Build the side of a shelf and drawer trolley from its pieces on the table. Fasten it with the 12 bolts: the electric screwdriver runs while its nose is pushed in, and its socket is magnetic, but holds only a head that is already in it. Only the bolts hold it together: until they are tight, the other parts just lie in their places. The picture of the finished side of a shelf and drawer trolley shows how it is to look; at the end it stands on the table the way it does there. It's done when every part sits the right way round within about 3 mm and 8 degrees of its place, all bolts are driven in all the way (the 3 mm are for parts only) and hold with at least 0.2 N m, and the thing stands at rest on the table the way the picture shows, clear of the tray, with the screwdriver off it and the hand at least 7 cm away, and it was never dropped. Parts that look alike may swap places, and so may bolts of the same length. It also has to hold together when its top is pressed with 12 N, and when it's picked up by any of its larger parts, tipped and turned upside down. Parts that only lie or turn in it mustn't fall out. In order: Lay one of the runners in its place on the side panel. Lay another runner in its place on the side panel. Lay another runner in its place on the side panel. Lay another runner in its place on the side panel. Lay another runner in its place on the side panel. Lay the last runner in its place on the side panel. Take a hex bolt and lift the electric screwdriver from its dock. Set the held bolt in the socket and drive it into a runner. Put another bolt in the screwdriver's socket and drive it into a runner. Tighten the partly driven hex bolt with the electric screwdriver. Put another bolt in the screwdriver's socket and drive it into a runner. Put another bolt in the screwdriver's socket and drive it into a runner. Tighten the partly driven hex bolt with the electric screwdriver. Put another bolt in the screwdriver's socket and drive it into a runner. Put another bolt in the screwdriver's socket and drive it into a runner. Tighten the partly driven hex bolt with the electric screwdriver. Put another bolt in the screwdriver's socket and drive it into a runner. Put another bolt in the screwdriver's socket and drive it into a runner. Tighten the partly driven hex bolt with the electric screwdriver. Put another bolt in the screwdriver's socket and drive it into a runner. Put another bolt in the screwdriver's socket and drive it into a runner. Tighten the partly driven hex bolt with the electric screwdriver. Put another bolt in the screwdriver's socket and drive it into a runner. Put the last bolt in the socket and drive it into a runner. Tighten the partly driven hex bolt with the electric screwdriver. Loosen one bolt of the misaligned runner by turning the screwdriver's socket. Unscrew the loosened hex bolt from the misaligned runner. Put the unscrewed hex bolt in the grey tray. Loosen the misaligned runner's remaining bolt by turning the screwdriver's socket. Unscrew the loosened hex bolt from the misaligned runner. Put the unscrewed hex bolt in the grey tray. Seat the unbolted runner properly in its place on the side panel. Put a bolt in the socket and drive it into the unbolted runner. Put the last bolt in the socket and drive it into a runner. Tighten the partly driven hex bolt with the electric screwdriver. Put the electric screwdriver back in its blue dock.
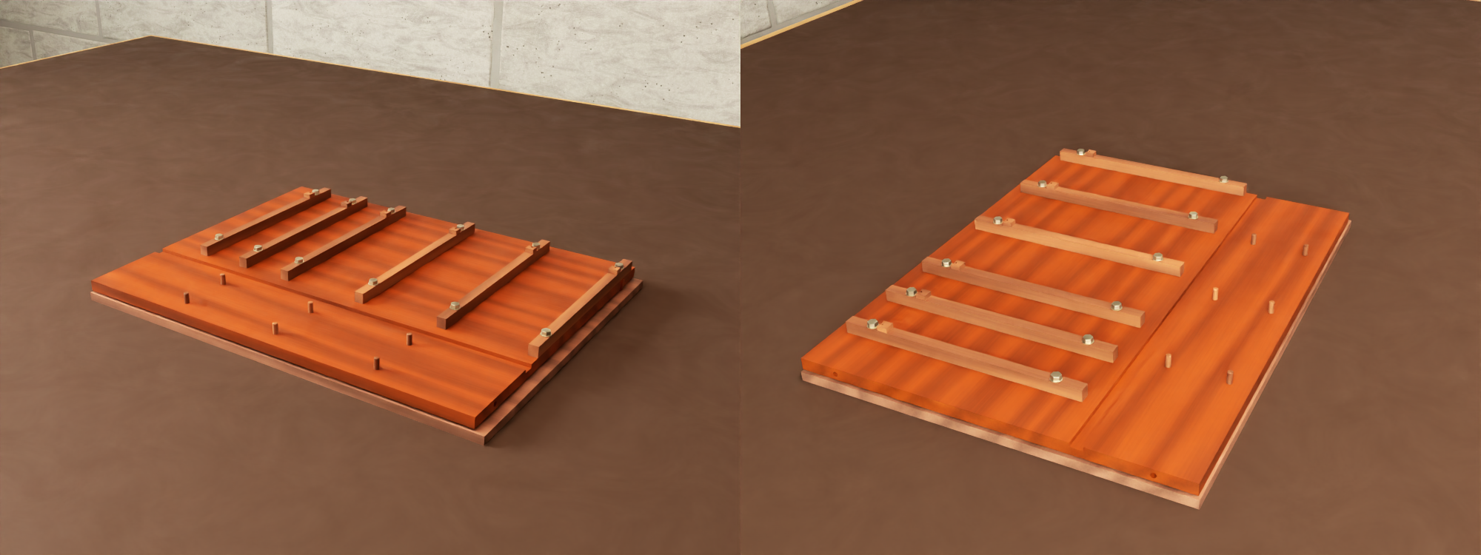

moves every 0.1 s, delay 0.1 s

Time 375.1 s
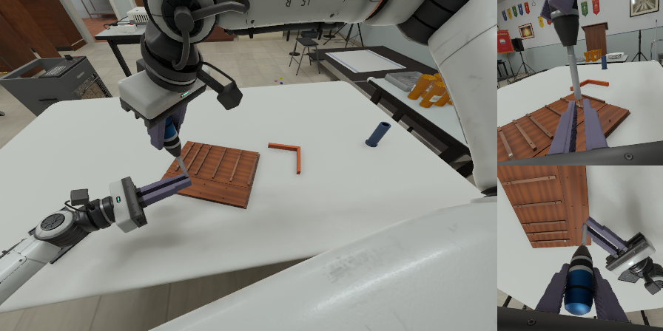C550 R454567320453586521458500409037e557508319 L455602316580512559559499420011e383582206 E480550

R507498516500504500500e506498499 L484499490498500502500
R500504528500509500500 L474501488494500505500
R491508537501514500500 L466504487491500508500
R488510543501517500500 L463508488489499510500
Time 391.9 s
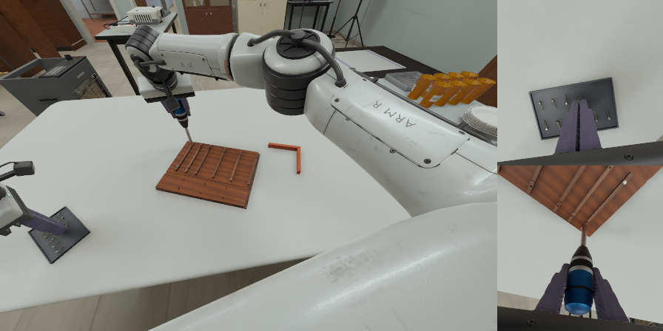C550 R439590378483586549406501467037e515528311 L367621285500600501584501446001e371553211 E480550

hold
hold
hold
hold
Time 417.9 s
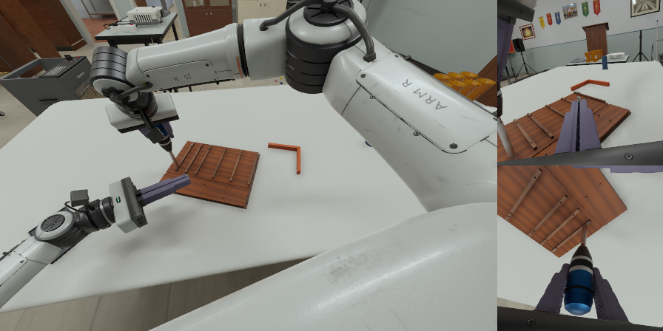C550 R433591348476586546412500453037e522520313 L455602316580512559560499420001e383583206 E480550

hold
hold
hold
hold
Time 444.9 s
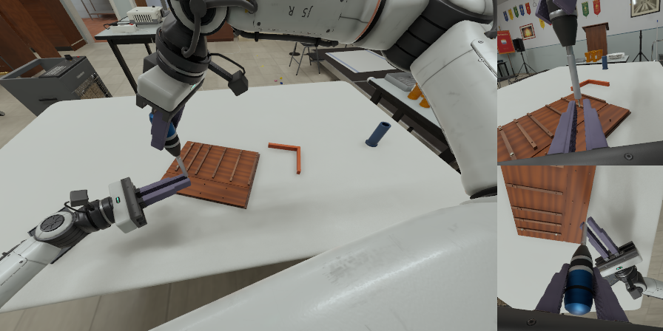C550 R453567320448585507483498402037e560517322 L454602315579512560560499420012e383583205 E480550

R499505535501511499500 L479499489504501509500
R494509545501516500500 L479501490507503513500
R493511550501518501500 L480503494508504515500
R494512553501518501500 L482504497508504516500
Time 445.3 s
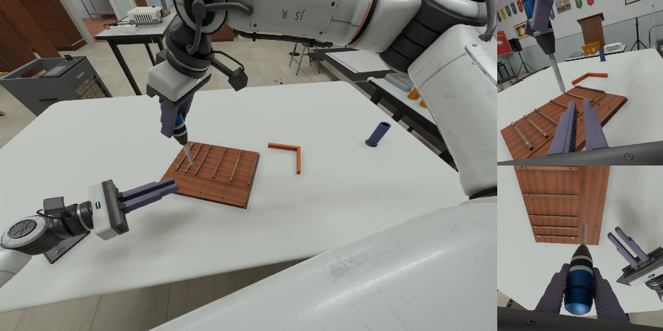C550 R453570335451586516468499405037e559518322 L446602311579518558557512419012e380578200 E480550

R495513554501518500500 L483505498508504516500
R494512554501519500500 L484505497508505516500
R493513553501519500500 L483504497508505516500
R494513548502517500500 L483504497507506516500
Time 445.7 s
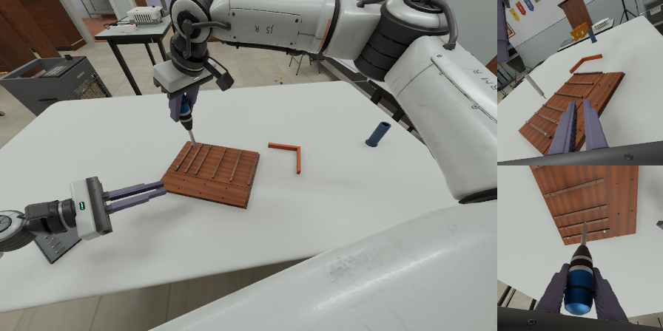C550 R450576358457586529443499418037e550521323 L438603309577531556546535418012e377573199 E480550

R496515538502513500500 L483503497507506515500
R497516525501509501500 L484503497507507515500
R499517513501505501500 L484503497507508516500
R500513504501502500500 L483504497507508516500
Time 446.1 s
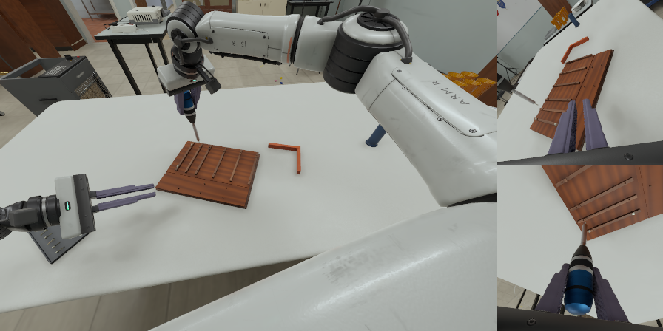C550 R448583375464585538427500431037e540525322 L430605308573543553527553420012e375569199 E480550

L482504497507508515500
R500500499 L482504496506509515500
L483504496506509515500
L484504496506509514500
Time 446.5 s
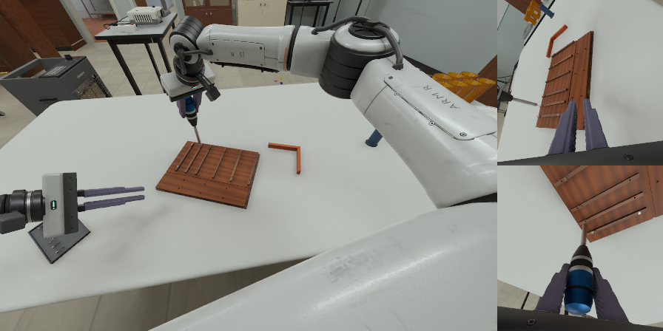C550 R447586376465585539426500433037e539527322 L422606307568555549503564423012e374566200 E480550

L483503496506510514500
L482503497505511515500
L482504497505511515500
L482504497504511514500
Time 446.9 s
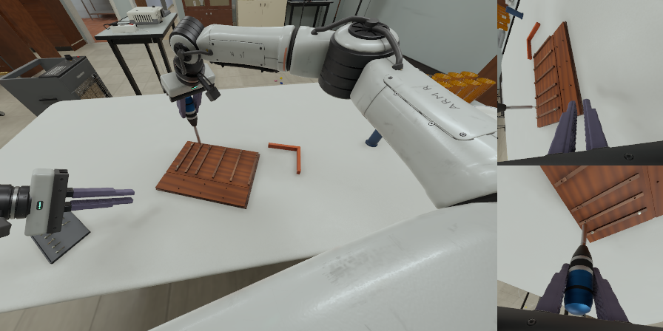C550 R447587376465585539426500433037e539527322 L414607305561566544476568431012e373564201 E480550

L482504496504511513500
L483503496504512513500
L483503496504513513500
L483503497504513513500
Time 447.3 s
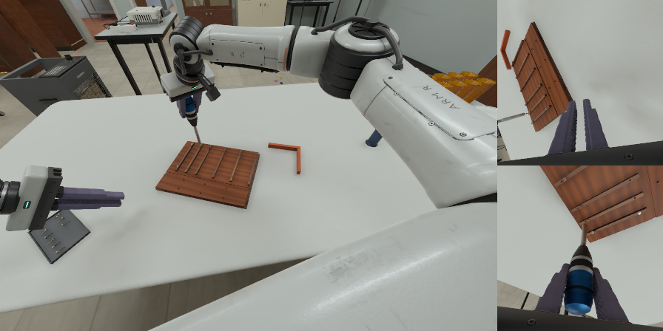C550 R447587376465585539426500433037e539527322 L406609304553575538450564442012e373563203 E480550

L483503497503513513500
L483502496502513513500
L482503495502513513500
L481504495502514512500
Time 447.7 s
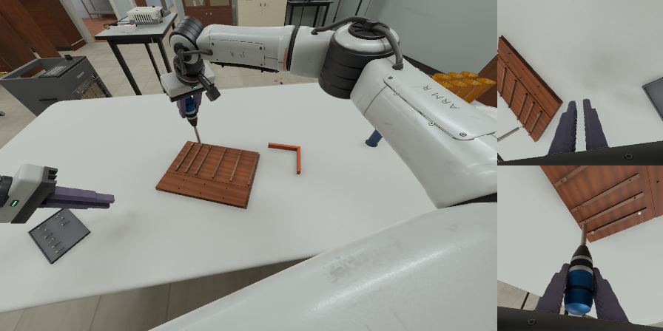C550 R447587376465585539426500433037e539527322 L399609303545584531428555457012e373562206 E480550

L481503496501515511500
L482503496501514511500
L482503496501514512500
L482503495500515511500e499494507
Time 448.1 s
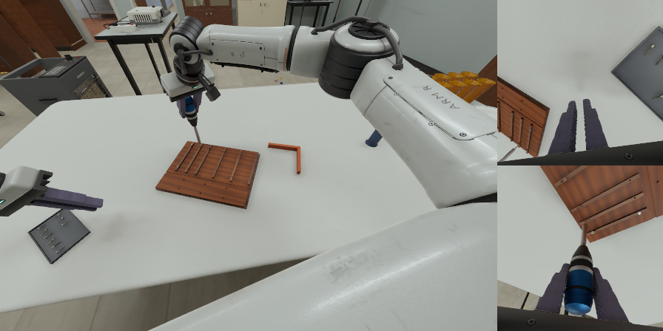C550 R447587376465585539426500433037e539527322 L391610301535590524412541476012e373561209 E480550

L482502495500516510500
L481502496500515511500
L481503497499515510500
L482503496498516510500
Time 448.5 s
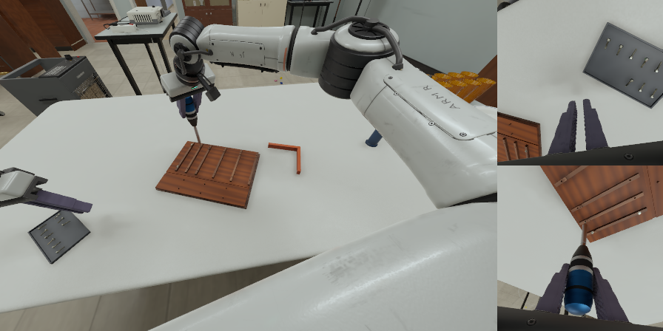C550 R447587376465585539426500433037e539527322 L383611299525595517403525499012e372559212 E480550

L482502496498516510500
L482502496498516509500
L482502497497516509500
L483502496497516509500
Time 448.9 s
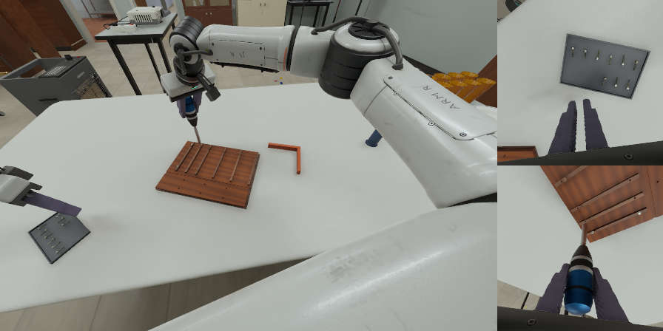C550 R447587376465585539426500433037e539527322 L375612298514599509403512522012e373558215 E480550

L483501496497516508500
L484505496496514507500
L487512496497511506500
L492517498498508504500
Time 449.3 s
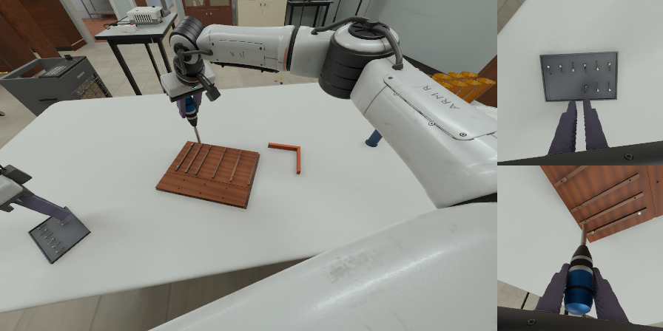C550 R447587376465585539426500433037e539527322 L368614296504600501411503545012e373557219 E480550

L496519499
L499514500
L500506500
hold
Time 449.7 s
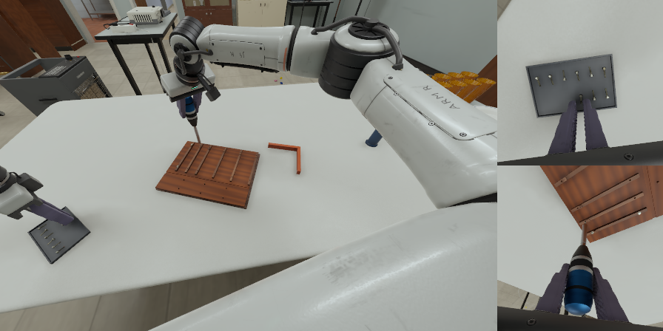C550 R447587376465585539426500433037e539527322 L366621295500600499414501551012e374559219 E480550

hold
hold
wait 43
L499501499500501500500
R501501500 L498503499
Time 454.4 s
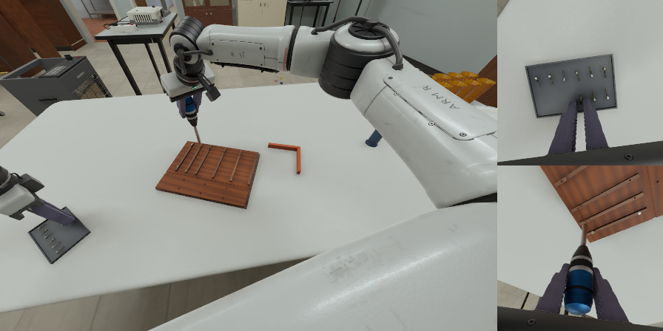C550 R447587376465585539426500433037e539527322 L366621295500600499414501551012e374560219 E480550

R501502499 L498504499
R502502499 L499505499
R501500499 L500504500
R498500499 L500503501500500501500
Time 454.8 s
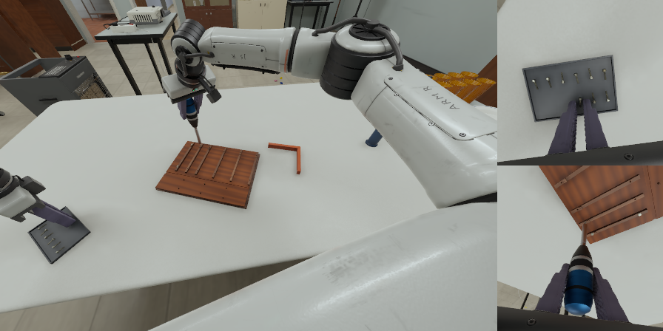C550 R448588376465585539426500433037e540528322 L366623295500600499414501551012e374560219 E480550

R497499500
R499499502 L501501501500500500488
R502499502
R503499499
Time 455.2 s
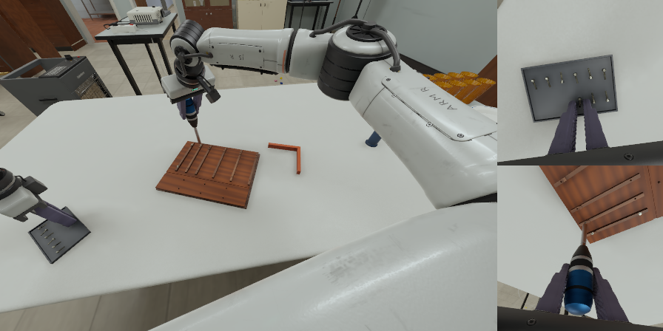C550 R447588376465585539426500433037e539528322 L366624296500600499414500551012e374560219 E480550

hold
R499499499
hold
R499500499
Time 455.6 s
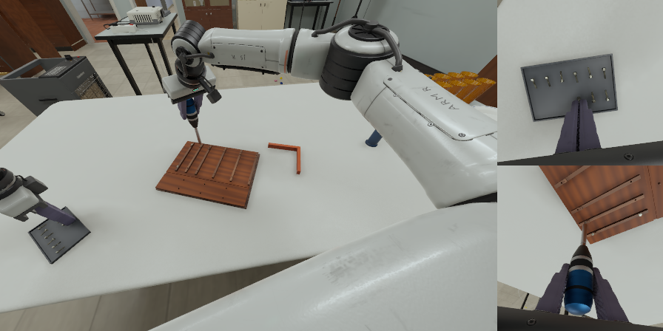C550 R448588376465585539426500433037e540528322 L366624296500600499414500551001e374560219 E480550

R500500500
hold
L500500500
L500497500
L500494500
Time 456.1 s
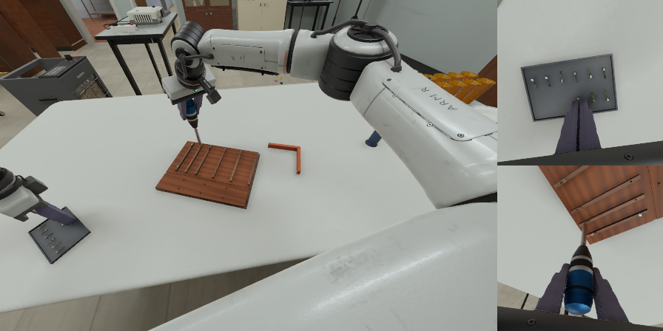C550 R448588376465585539426500433037e539528322 L366624296500600499414500551001e374560220 E480550

L500492500
L500493500
hold
hold
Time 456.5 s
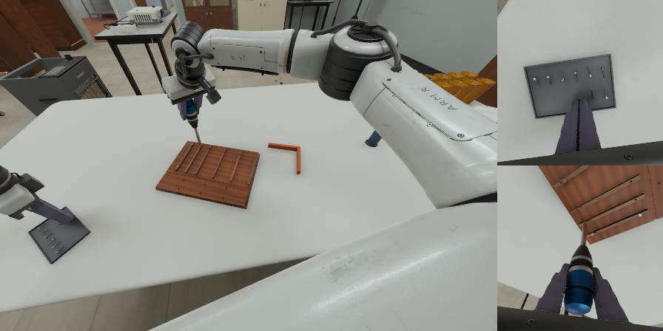C550 R448588376465585539426500433037e539528322 L366621296500600499414500551001e374560220 E480550

hold
hold
hold
hold
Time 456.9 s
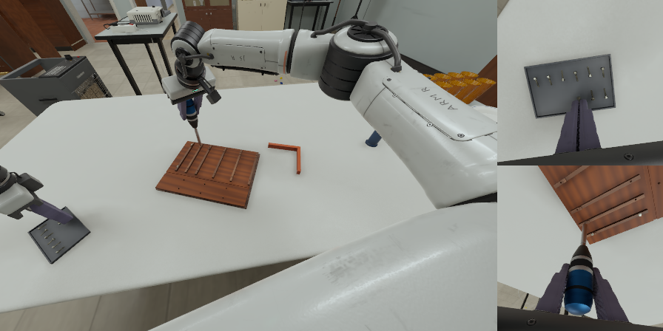C550 R448588376465585539426500433037e539528322 L366621296500600499414500551001e374560220 E480550

hold
hold
hold
hold
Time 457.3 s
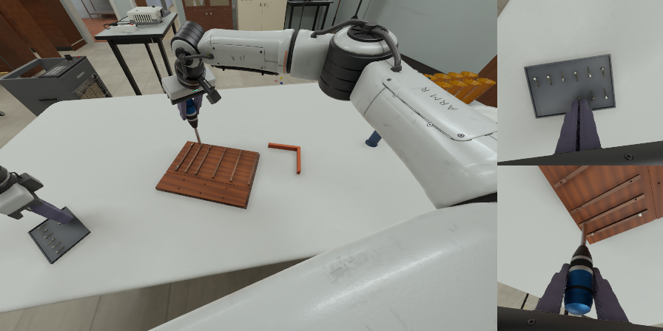C550 R448588376465585539426500433037e539528322 L366621296500600499414500551001e374560220 E480550

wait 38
R500500500
R500501499
R500502499
R500502498
R500502498
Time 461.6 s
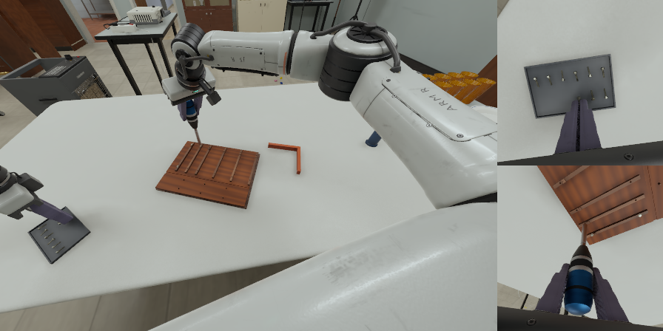C550 R447589375465585539426500433037e539528322 L366621296500600499414500551001e374560220 E480550

R499500500
R500500501
R501500501
R502500501
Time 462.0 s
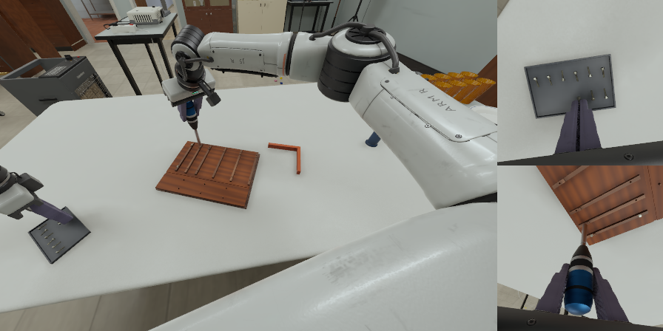C550 R447590375465585539426500433037e539529322 L366621296500600499414500551001e374560220 E480550

R502501499
R500500497
R498500498
R497500500
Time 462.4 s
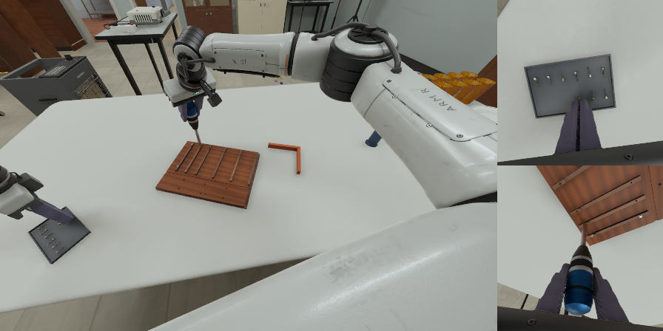C550 R448590375464584540426500433037e540529322 L366621296500600499414500551001e374560220 E480550

R499500502
R501500503
R502501500
hold
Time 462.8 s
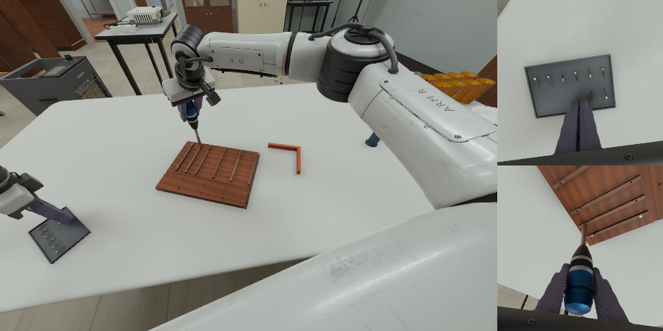C550 R447590376465585539426500433037e539529322 L366621296500600499414500551001e374560220 E480550

R500500499
hold
hold
hold
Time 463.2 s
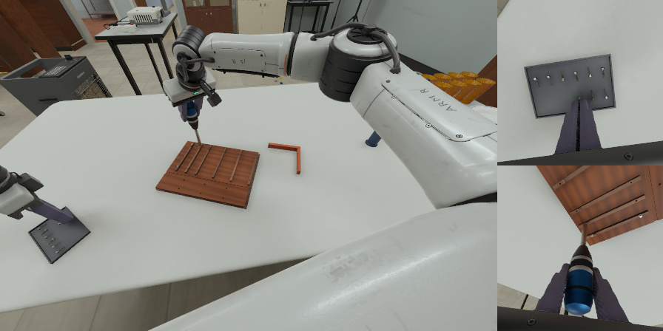C550 R448590375464585540426500433037e540529322 L366621296500600499414500551001e374560220 E480550

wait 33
R500501500
R500503500
R499505500
R499506500
R500506500
hold
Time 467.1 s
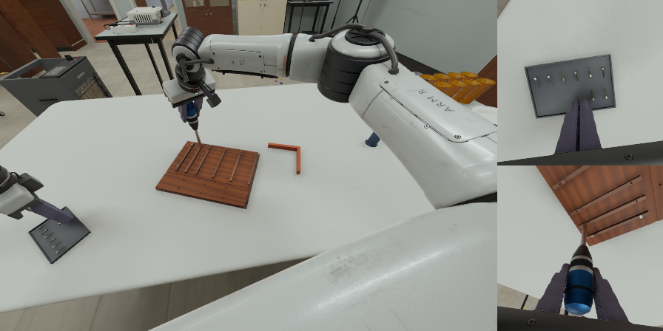C550 R447590376465585540426501433037e539529322 L366621296500600499414500551001e374560220 E480550

hold
hold
hold
hold
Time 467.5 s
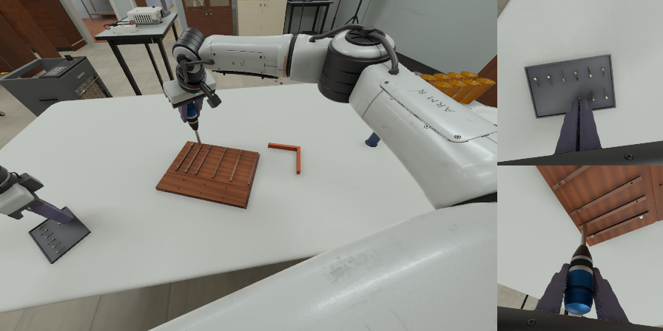C550 R447591376465585540426501433037e539529322 L366621296500600499414500551001e374560220 E480550

hold
hold
hold
hold
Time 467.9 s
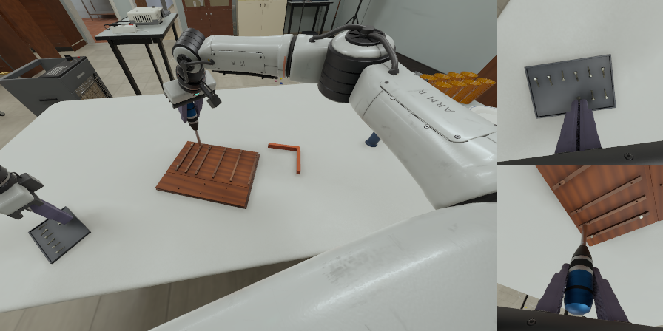C550 R447591376465585540426501433037e539529322 L366621296500600499414500551001e374560220 E480550

hold
hold
hold
hold
